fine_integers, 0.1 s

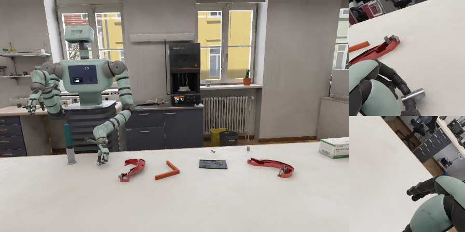R 424 -133 320, 0 0 -100, 100 0 0, 81, tips 13 -10 103, 18 89 104, 3 89 105. L 481 188 12, 34 -21 -92, -65 -76 -7, 1, tips 15 -29 90, 16 -49 91, 5 -38 55. Base. Camera 1560 548 515, -97 5 -22, 6 100 -3
42367,-13345,32016,22254,22153,-57,8060,1261,-1027,10333,1784,8899,10428,339,8947,10526,48063,18814,1242,28087,-10576,6112,144,1474,-2927,9006,1585,-4904,9146,548,-3758,5541,0,0,0

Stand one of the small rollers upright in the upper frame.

42377,-13356,32010,22244,22152,-71,8060,1259,-1023,10334,1784,8896,10429,337,8945,10527,48086,18854,1546,28343,-12560,5310,47,1514,-3208,8876,1623,-4619,9023,549,-3758,5510,-5,-17,0
